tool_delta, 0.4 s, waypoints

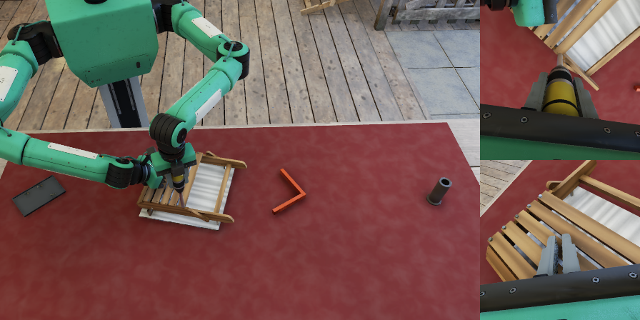R -207 1041 813, 65 57 50, 61 0 -79, 7. L -170 923 683, 0 100 0, 92 0 39, 34. Base. Camera 1136, 1 77 64, 100 -1 0

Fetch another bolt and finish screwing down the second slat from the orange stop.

R498500501500500500501 L499501489500500500467 B500500500
